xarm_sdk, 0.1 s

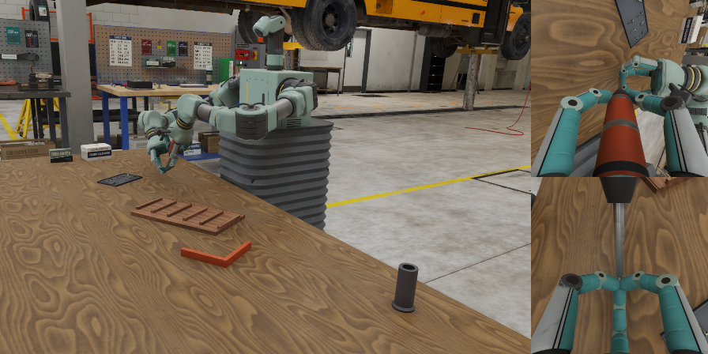R 438 -119 41, 0 67 -74, 87 -37 -34, 0, tips 0 -8 132, 6 4 132, -7 4 131. L 437 -39 138, 0 -64 -77, 50 -66 56, 27, tips 0 23 145, 18 -9 145, -19 -10 145. Base. Camera 1074 1505 502, -54 -80 -27, -83 55 4
right.set_servo_cartesian([438.3, -118.6, 41.1, -155.7, -35.4, 52.3])
right.set_gripper_position(0)
right.move_thumb(0.0, -7.9, 131.6)
right.move_index(6.5, 4.3, 131.6)
right.move_middle(-6.9, 4.0, 131.2)
left.set_servo_cartesian([436.9, -38.7, 137.8, 144.1, 18.6, 24.0])
left.set_gripper_position(161)
left.move_thumb(0.0, 22.7, 145.2)
left.move_index(18.4, -9.4, 145.0)
left.move_middle(-18.6, -9.7, 144.9)
base.move(0.0, 0.0, 0.0)

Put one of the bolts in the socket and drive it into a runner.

right.set_servo_cartesian([438.2, -118.0, 41.8, -155.7, -35.4, 52.4])
right.move_thumb(0.0, -3.9, 129.6)
right.move_index(1.5, 1.3, 128.6)
right.move_middle(-1.9, 1.0, 128.2)
left.set_servo_cartesian([436.8, -39.7, 137.5, 143.6, 16.9, 21.8])
left.set_gripper_position(74)
left.move_thumb(-2.0, -6.3, 128.2)
left.move_index(-13.6, 8.6, 120.0)
left.move_middle(18.2, 15.1, 110.0)
